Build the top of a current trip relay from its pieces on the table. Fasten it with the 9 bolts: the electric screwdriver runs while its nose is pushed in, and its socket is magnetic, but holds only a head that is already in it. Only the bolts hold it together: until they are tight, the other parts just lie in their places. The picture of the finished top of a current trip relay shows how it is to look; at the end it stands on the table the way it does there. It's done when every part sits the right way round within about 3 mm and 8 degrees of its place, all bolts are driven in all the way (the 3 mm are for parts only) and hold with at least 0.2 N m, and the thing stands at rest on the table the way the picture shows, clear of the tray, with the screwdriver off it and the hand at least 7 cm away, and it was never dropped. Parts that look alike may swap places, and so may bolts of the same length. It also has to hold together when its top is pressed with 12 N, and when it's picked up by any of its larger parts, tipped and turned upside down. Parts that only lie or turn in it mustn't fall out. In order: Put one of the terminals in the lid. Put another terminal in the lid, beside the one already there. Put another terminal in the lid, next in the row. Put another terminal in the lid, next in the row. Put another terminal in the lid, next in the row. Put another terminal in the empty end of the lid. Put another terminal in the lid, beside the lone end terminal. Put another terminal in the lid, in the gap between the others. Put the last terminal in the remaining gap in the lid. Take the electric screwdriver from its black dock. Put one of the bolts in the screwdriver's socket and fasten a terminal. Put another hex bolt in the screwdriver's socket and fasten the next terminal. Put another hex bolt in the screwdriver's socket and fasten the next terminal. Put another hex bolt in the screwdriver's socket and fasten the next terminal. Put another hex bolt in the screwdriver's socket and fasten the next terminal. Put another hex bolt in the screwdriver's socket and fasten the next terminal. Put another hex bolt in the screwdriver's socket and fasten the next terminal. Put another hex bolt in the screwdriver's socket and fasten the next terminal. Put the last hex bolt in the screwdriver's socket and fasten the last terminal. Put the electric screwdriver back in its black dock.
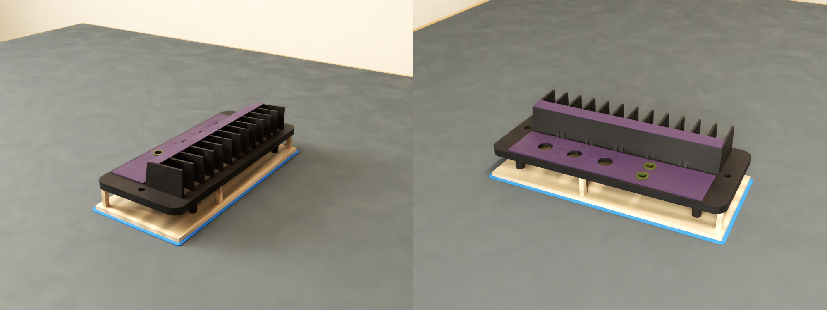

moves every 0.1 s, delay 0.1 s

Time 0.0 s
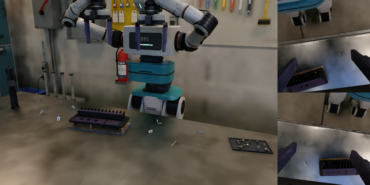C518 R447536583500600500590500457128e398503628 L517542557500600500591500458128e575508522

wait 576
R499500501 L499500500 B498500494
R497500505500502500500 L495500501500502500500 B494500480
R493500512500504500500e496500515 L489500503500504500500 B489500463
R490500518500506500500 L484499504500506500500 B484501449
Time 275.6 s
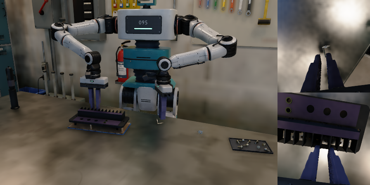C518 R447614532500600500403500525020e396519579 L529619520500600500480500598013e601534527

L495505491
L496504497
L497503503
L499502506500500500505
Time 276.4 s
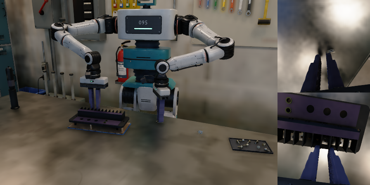C518 R447615532500600500403500525020e396519579 L529622521500600500480500598018e602535528

L505507503500500500497
L502508501
L500507500
L500506500500500500507
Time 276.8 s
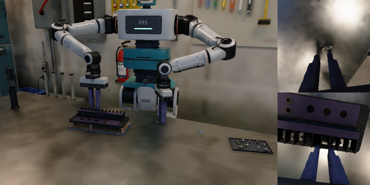C518 R447614532500600500403500525020e396519579 L530625522500600500480500598018e602537529

L500504500
hold
L500501500500500500485
hold
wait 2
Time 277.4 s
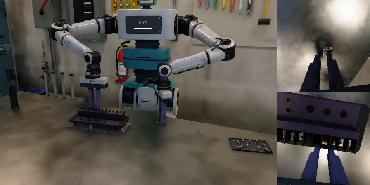C518 R447614532500600500403500526020e396519579 L531626522500600500480500598015e602537529

hold
hold
L500501500
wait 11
L500500500
L500497500
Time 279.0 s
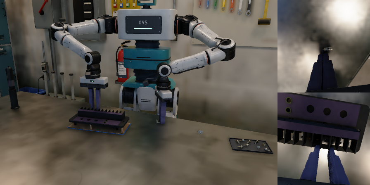C518 R447614532500600500403500525020e396519579 L530626522500600500480500598000e602537529

R500499500 L498492500500501501500
R500495501 L493485501500502503500
R501490503 L485482502499503507500
R504482505500499499500 L472482504498506514500
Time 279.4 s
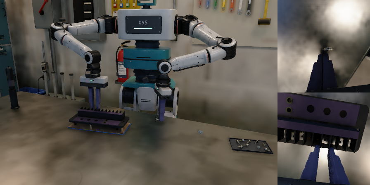C518 R447612533500600500403500526020e395518580 L527620523495600500482499598000e604535529

R510476508500497495508 L460483507497509520500
R518473508500495489500 L451484509496511524500
R527473508500492483500 L447484510494512527500e508507507
R538472509500489477500 L446483511493512528500
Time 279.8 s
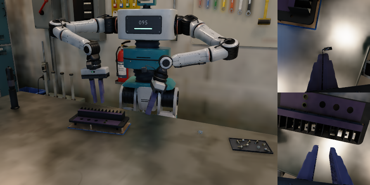C518 R455601536515599500403515518028e391515586 L506613526460592497498503600000e607537531

R543474508499487475500 L448483511492511527500
R541481506498489478500 L453484510492510525500
R534491504498492483500 L462486508493508521500
R525503503499495489500 L474490504494505515500
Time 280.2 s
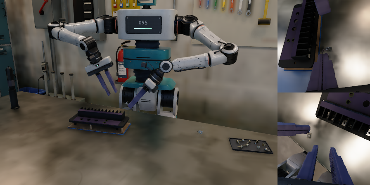C518 R473592539546589502411546501028e389519589 L486606531430571496511516598000e607544535

R516510502500498494500 L485494503496503510500
R509510501
R504507500e502500497 L499500500
hold
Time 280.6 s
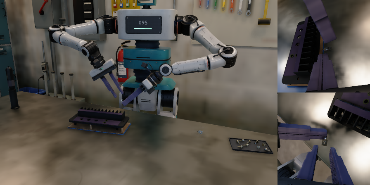C518 R478596540550586503414550500028e390522588 L482604531424565496512520597000e607546536

hold
hold
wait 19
R501501500500500500492
R502502501
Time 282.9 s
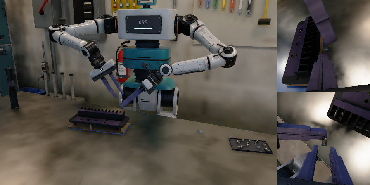C518 R478596540550586503414550500028e390522588 L482605532424565496512520597000e607546536

R503505502
R505508502500499499500
R506509502
R505509501
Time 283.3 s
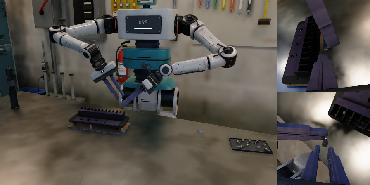C518 R480599540551586504414551499020e391524587 L482605531424565496512520597000e607546536

R504507501
R503505500
hold
hold
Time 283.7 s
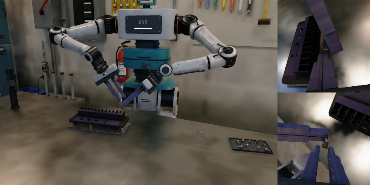C518 R481601540551586504414551499020e392525586 L482605532424565496512520597000e607546536

hold
hold
hold
R500500500
hold
R500500500501500500480
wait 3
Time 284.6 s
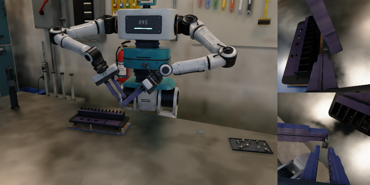C518 R481601540551586504414551499020e392525586 L482605531424565496512520597000e607546536

hold
hold
L500500500500500500514
L500500500500500500509
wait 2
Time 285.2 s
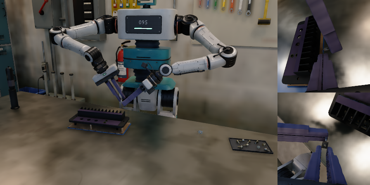C518 R481601540551586504414551499013e392525586 L482605531424565496512520597006e607546536

hold
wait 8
L503498500
L507495500
L513490499
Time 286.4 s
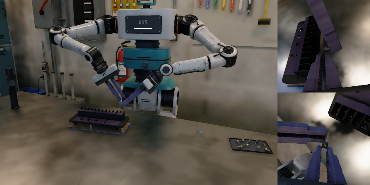C518 R481601540551586504414551499013e392525586 L484603532424565496512520597008e609545536

R499500500 L520487498501499499532
R494500498500501503500 L528490495505496496500e520479503
R486500495500503508500 L534494491508492493500
R474501491501507515500 L539501487512489491500
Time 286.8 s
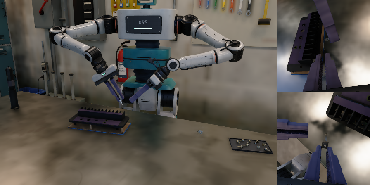C518 R478601539546589503411546501013e392523586 L496599529428569495506513599025e618537538

R462501488502510521500 L543506484515486488500
R455500486502512524500 L546508482515484486500e514481505
R453500486501512525500 L547509482514482486500
R462504489500510521500 L547510482513481486500
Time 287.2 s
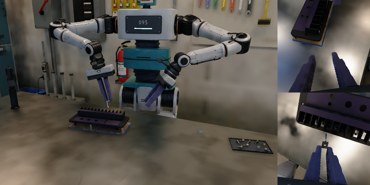C518 R459602533514599500403514518013e394516581 L516602522444583496481492598040e625529542

R474508493500507515500 L547509481512481486500
R486512496500504508500 L548509481511481485500
R496514499e503502496 L547509481510480485500
R499512501 L546509481509479486500e503491500
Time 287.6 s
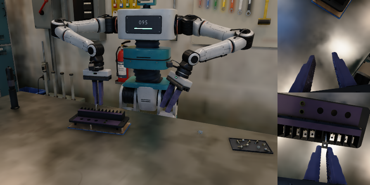C518 R452607532500600500403500525013e397515577 L537606513464593498450483585040e629526544

R501506501 L547509482508479485500
R501503500 L548508483506479485500
L547509484505478485500
R500500500 L544509484503480486500
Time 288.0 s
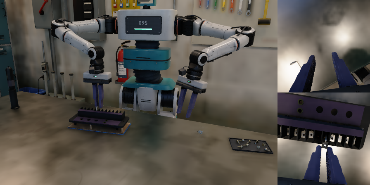C518 R452609532500600500403500525013e397516577 L558610506486599499422489562040e629523544

L537511485502483488500
L527514490502488491500
L516515494501493495500
L507513498500497497500
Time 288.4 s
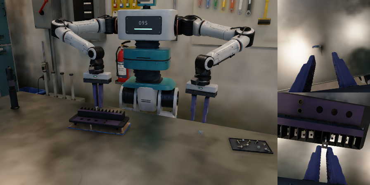C518 R452609532500600500403500525013e397516577 L571616501499600501411499545040e628525543

L502509500
L500505500499500500500
hold
hold
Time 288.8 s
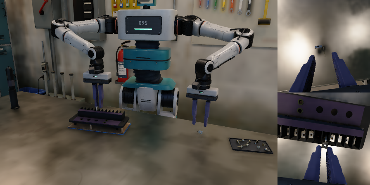C518 R452609532500600500403501525013e397516577 L571618501500600500410500544040e628525543

hold
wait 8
R500500500500499501500
R500501499
R500502499501499501500
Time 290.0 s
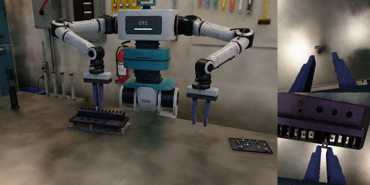C518 R452609532500600500403500524013e398516577 L571618501500600500410500544040e628525543

R500504500
R500505501
R500505500
R500504500
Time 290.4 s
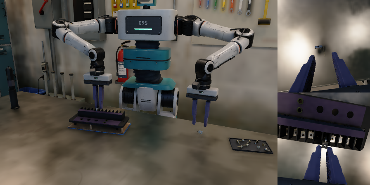C518 R452611532499600501403499524013e398517576 L571618501500600500410500544040e628525543

R500503500
R500502500500500502500
R499501501501500505500
R499501500501500503500
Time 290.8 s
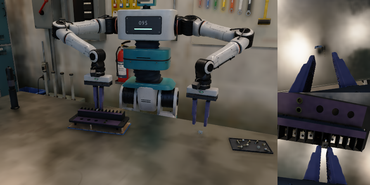C518 R452612532496600501403495524013e400517574 L571618501500600500410500544040e628525543

R500501500500500498500
R500500500498500494500
R500500501498500493500
hold
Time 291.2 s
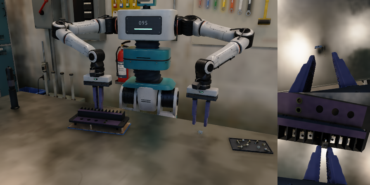C518 R452612532502600500403502524013e397517578 L571618501500600500410500544040e628525543

R501500500501500502500 L500500500
R501500499502500506500
R500501500502500507500
hold
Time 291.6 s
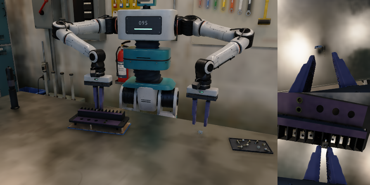C518 R452612532496600502403496524013e400517574 L571618501500600500410500544040e628525543

R499501500499500498500
R500501500498500494500
R500500500498500493500
hold
